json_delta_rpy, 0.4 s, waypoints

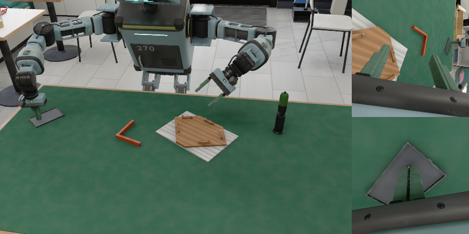R 558 -489 791, 0 1 -100, 25 -97 0, 2. L 575 317 984, 33 -72 -61, -26 -69 67, 69. Base. Camera 1769 449 1752, -79 -17 -59, -18 98 -4

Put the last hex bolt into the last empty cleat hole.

{"right": {"position": {"x": -3.6, "y": -4.9, "z": -0.2}, "rotation": {"roll": 0.0, "pitch": 0.0, "yaw": 17.5}, "grip": 0.03}, "left": {"position": {"x": 0.0, "y": 0.0, "z": 0.3}}, "base": {"forward": 0.0, "left": 0.1, "turn_left": 0.0}}
